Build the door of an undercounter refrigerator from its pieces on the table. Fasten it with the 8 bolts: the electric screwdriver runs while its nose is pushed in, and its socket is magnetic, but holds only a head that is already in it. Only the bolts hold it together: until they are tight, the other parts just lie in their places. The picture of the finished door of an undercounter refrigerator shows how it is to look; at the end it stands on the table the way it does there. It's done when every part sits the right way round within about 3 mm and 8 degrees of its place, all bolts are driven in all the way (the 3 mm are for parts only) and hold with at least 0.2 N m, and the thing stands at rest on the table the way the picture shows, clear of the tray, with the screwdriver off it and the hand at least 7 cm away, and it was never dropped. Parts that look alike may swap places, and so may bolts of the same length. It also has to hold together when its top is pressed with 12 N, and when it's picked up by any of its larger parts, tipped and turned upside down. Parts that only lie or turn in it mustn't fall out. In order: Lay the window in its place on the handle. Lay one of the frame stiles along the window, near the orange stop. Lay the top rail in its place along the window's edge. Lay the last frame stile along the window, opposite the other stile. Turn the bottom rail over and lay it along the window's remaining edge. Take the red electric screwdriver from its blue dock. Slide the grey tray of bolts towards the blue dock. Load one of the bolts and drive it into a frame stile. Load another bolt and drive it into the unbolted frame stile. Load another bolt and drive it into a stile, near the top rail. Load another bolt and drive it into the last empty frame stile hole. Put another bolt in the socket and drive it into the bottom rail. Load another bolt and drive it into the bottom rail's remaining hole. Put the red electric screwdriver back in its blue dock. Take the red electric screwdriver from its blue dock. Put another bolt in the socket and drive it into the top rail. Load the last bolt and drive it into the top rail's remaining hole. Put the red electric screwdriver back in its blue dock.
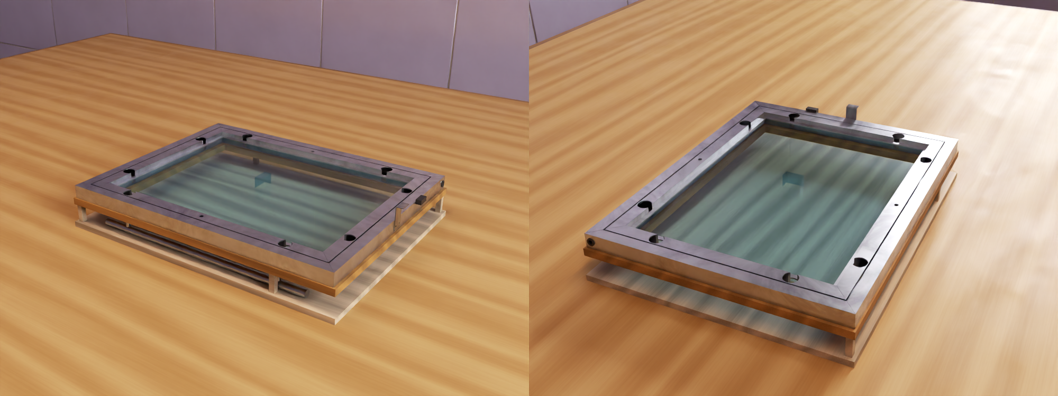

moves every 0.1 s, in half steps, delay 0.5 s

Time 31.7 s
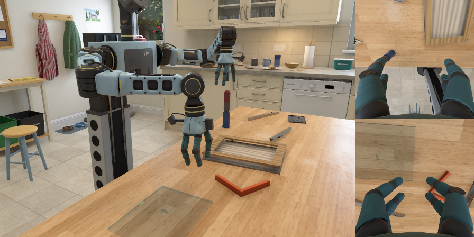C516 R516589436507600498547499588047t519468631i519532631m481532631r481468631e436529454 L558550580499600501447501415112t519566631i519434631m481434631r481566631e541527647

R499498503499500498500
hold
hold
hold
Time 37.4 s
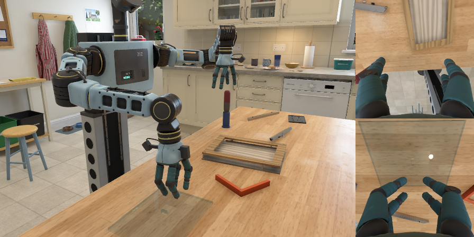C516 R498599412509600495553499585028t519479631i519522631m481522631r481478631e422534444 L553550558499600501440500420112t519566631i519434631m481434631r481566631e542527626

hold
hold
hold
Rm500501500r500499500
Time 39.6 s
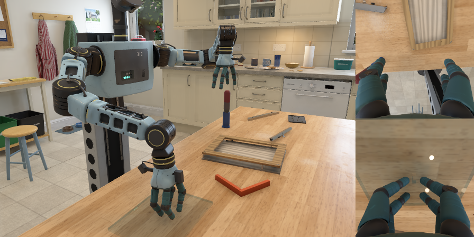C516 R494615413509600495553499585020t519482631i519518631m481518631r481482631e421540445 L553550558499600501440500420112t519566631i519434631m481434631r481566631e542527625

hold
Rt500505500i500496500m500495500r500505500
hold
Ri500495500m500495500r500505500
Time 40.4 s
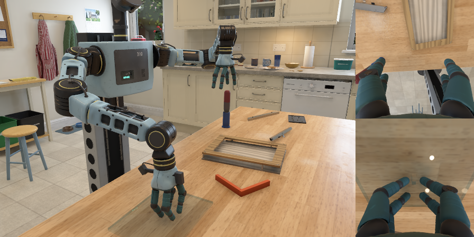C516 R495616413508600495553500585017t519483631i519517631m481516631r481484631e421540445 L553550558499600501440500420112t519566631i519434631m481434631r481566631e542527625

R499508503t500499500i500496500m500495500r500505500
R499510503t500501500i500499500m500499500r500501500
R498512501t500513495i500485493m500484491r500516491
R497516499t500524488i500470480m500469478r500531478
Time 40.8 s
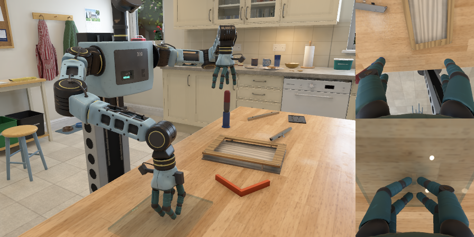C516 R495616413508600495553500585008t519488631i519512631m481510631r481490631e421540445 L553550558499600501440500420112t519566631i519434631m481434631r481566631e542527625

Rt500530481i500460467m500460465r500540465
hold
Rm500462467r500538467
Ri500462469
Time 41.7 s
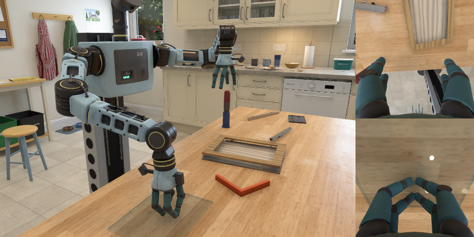C516 R495616413508600495553499585001t519491629i519507629m481505630r481495630e422541445 L553550558499600501440500420112t519566631i519434631m481434631r481566631e542527625

R496510502
R496508502
R496504502
R496498502
R498488501
R499480503
R500470500
R500462500i500462468
R498454501
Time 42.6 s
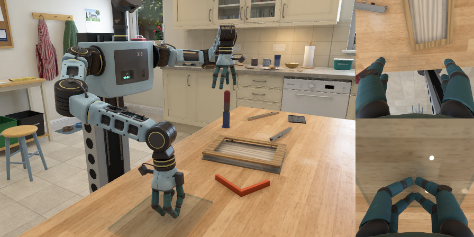C516 R495616413508600496553499585001t519491629i519507630m481505630r481495630e422541445 L553550558499600501440500420112t519566631i519434631m481434631r481566631e542527625

R499456503500498500500
R499460503500494500500
R499464503500492500500t500527483
R497466504500490500500
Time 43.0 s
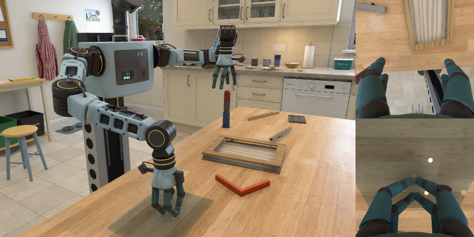C516 R495614412509599495553499585001t519491629i519508630m481505630r481495630e420540445 L553550557499600501440501420112t519566631i519434631m481434631r481566631e542527626

R498466505501490502500
R499470507501486502500
R502474508501484502500
R499478507500482500500
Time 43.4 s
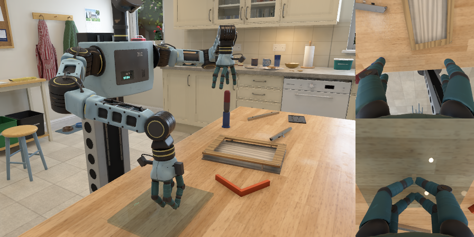C516 R495608412510599495552499586001t519491630i519508630m481505630r481495630e419538444 L553550558499600501440501420112t519566631i519434631m481434631r481566631e542527626

R499482507500482500500
R499486507501480502500
R499490507501478502500
R498492505501478502500
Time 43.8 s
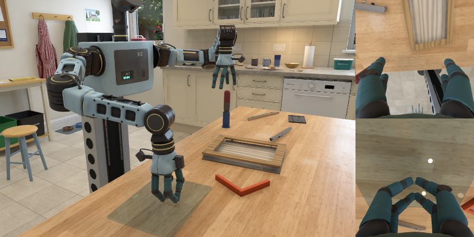C516 R495604412510599496546499589001t519491630i519508630m481505630r481495630e418536443 L553550558499600501440501420112t519566631i519434631m481434631r481566631e542527626

R498492505500476500500
R498492505498476501500
R497492508498476501500
R497492508499476503500
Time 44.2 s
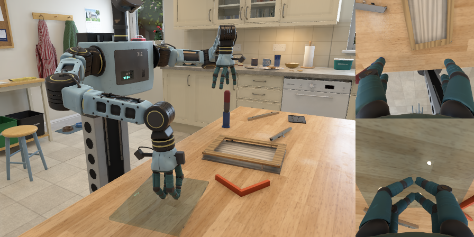C516 R495602413510599497535499594001t519491630i519508630m481505630r481495630e418535443 L553550558499600501440501420112t519566631i519434631m481434631r481566631e542527626

R499492507501476502500
R499492507501476502500
R499492507500476500500
R499492507500476500500
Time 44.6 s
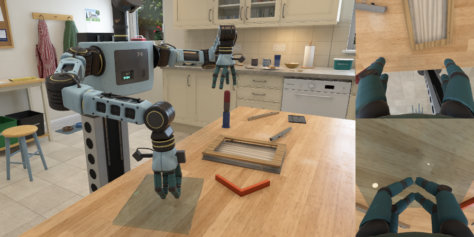C516 R495602414511599498521499598001t519491630i519508630m481505630r481495630e418535443 L553550558499600501440501420112t519566631i519434631m481434631r481566631e542527626

R498492505500478500500
R498492505500478500500
R496492506498480501500
R496492506499480503500
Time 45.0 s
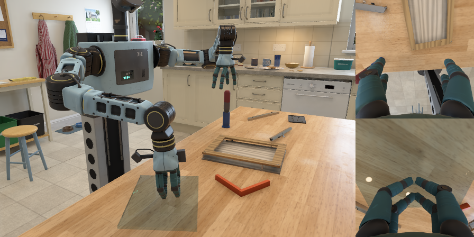C516 R495603415510599500507499600001t519491630i519508630m481505630r481495630e418535443 L553550558499600501440501420112t519566631i519434631m481434631r481566631e542527626

R496492506499482503500
R498492505501484502500
R498492505500486500500
R498492505500488500500
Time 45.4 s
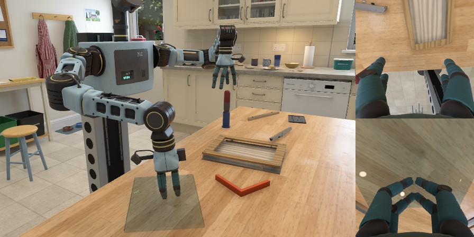C516 R496603415511599502494499600001t519491630i519508630m481505630r481495630e418535443 L553550558499600501440501420112t519566631i519434631m481434631r481566631e542527626

R498492505498490501500
R497492504
R497490504498496501500
hold
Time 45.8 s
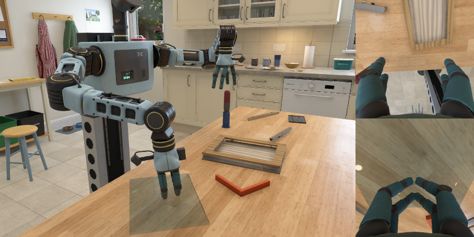C516 R495603416510599503483499599001t519491630i519508630m481505630r481495630e418535443 L553550558499600501440501420112t519566631i519434631m481434631r481566631e542527626

hold
hold
hold
hold
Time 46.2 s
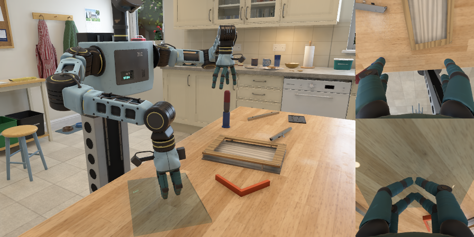C516 R495603416510599503478499598001t519491630i519508630m481505630r481495630e418535443 L553550558499600501440501420112t519566631i519434631m481434631r481566631e542527626

hold
hold
hold
Ri500461467
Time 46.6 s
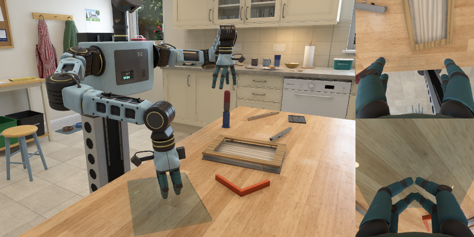C516 R495602416510599503477500597001t519491630i519508630m481505630r481495630e418535443 L553550558499600501440501420112t519566631i519434631m481434631r481566631e542527626

hold
hold
hold
hold
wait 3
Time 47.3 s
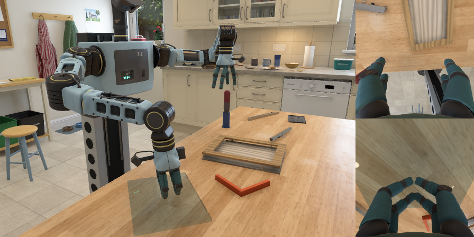C516 R495602416510599503477500597001t519491630i519508630m481505630r481495630e418535443 L553550558499600501440501420112t519566631i519434631m481434631r481566631e542527626

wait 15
B500500504
B499500513
B497500524
B496500534
B496500544
B495500553
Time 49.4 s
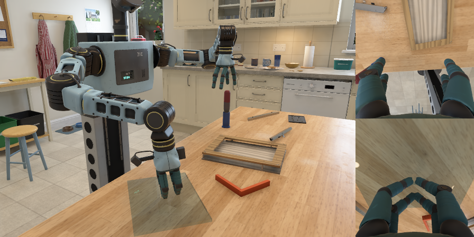C516 R495602416510599503477500597001t519491630i519508630m481505630r481495630e418535443 L553550558499600501440501420112t519566631i519434631m481434631r481566631e542527626

B494500561
B494500568
B493499573
B492499577
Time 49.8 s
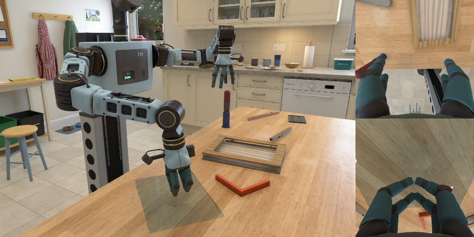C516 R504603421510599504471499596001t519491630i519508630m481505630r481495630e425535443 L552550566499600501445501416112t519566631i519434631m481434631r481566631e537527633

B492500580
B493500581
B492499580
B492499578
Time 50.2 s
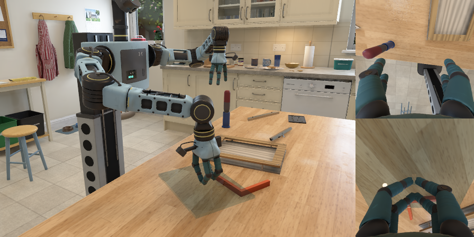C516 R527602438509599505455499589001t519491630i519508630m481505630r481495630e445535446 L549550589499600501461501408112t519566631i519434631m481434631r481566631e522527653

B493500575
B494500570
B494500564
B494500556
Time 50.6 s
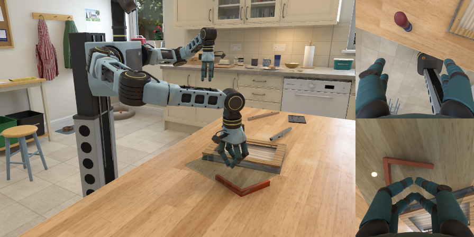C516 R551602467508599507435500576001t519491630i519508630m481505630r481495630e470535455 L537550619499600501483501401112t519566631i519434631m481434631r481566631e496527674

B495500548
B496500538
B497500528
B499500517
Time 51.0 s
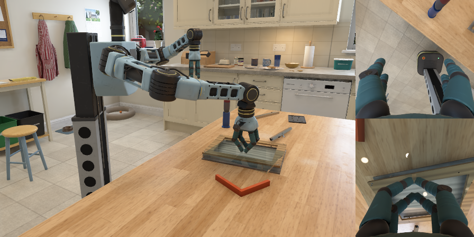C516 R567602498506599509420500560001t519491629i519508630m481505630r481495630e491535469 L520550644499600500506500400112t519566631i519434631m481434631r481566631e468527688

hold
hold
Rt500527484
hold
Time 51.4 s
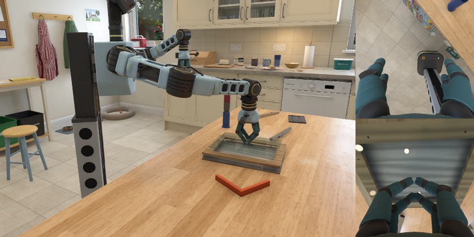C516 R574602521505599509412500547001t519491629i519507630m481505630r481495630e503535481 L506550658499600500520500402112t519566631i519434631m481434631r481566631e448527694

hold
hold
hold
hold
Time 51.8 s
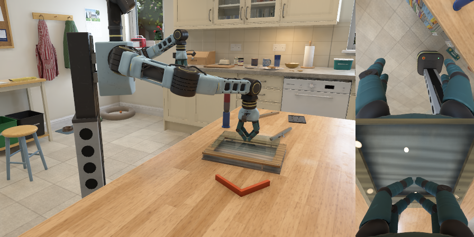C516 R575603526504599509411500545001t519491629i519507630m481505630r481495630e505535483 L503550660499600500523500403112t519566631i519434631m481434631r481566631e444527695

hold
R496492500
hold
hold
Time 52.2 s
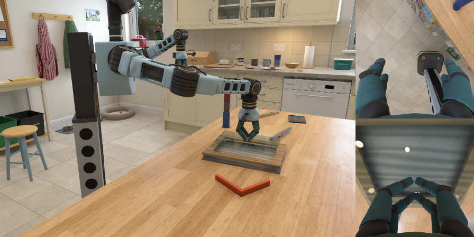C516 R575602525504599510411500545001t519491630i519508630m481505630r481495630e505535483 L503550660499600500523501403112t519566631i519434631m481434631r481566631e444527695

hold
hold
hold
hold
hold
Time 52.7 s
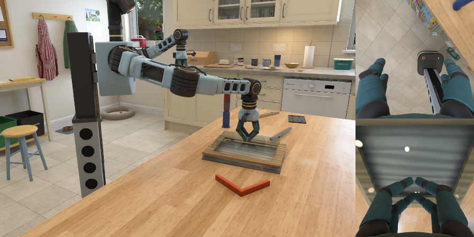C516 R575602525504599510411500545001t519491630i519508630m481505630r481495630e505535483 L503550660499600500523501403112t519566631i519434631m481434631r481566631e444527695

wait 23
R494494501
R492498502
R492502502
R492504502
R495506503
R495506503
R496508502
R497506499
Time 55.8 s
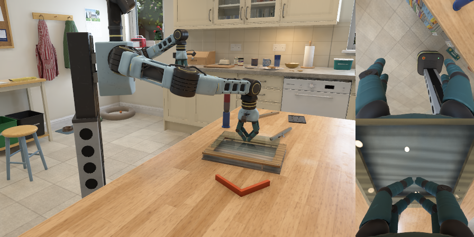C516 R575603525504599510411500545001t519491630i519508630m481505630r481495630e505535483 L503550660499600500523501403112t519566631i519434631m481434631r481566631e444527695

R497506499
R497504499
R496502502
R496500502
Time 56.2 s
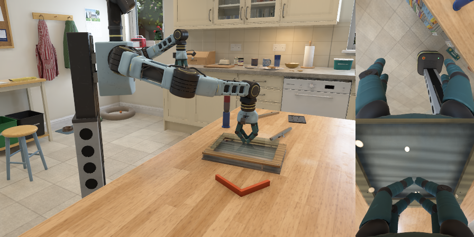C516 R574605526504599510411500545001t519491630i519508630m481505630r481495630e505536483 L503550660499600500523501403112t519566631i519434631m481434631r481566631e444527695

R496500502
hold
hold
hold
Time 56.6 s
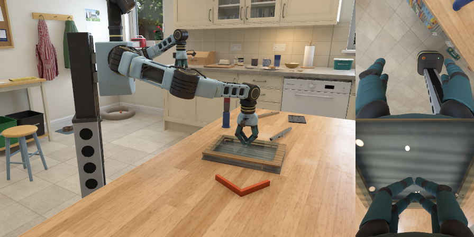C516 R574608526504599510411499545001t519491630i519508630m481505630r481495630e505537484 L503550660499600500523501403112t519566631i519434631m481434631r481566631e444527695

hold
hold
hold
hold
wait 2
